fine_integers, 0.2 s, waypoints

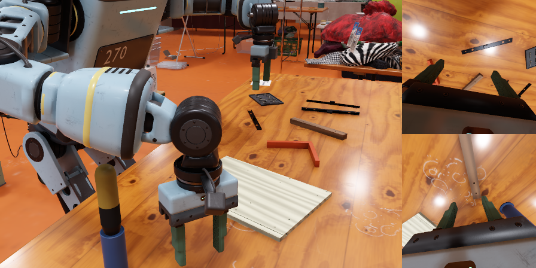R 528 -445 75, 0 -1 -100, -61 -79 0, 57. L 408 309 158, 0 1 -100, 0 100 1, 110. Base. Camera 742 -902 471, -39 85 -37, 91 41 -2
52839,-44533,7463,29704,-10115,89,5693,40826,30927,15762,-59,-31389,-99,11000,0,0,0

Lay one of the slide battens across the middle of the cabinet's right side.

52823,-44498,7490,29704,-10114,88,5693,40808,30941,15763,-58,-31389,-100,11000,2423,-2932,-14
